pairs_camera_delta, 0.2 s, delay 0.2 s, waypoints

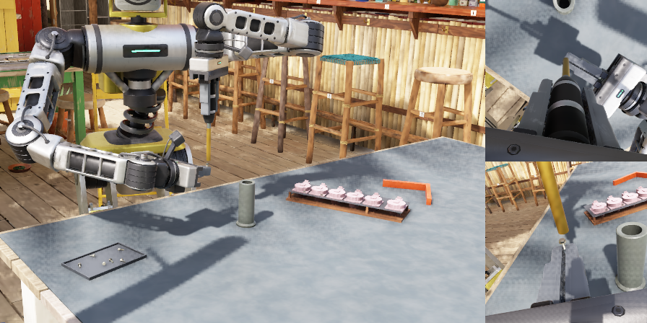R -92 22 1512, 59 -2 80, 79 20 -58, 2. L -77 -124 1475, -2 96 28, -38 25 -89, 30. Base. Camera 589, 2 -96 -29

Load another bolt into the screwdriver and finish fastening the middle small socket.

R: position x=+0 y=+0 z=+0 rotation rx=-0.7 ry=+0.1 rz=-0.3 grip=-2 | L: position x=-3 y=+6 z=+4 grip=-30 | base forward=+0 left=+0 turn_left=+0.0
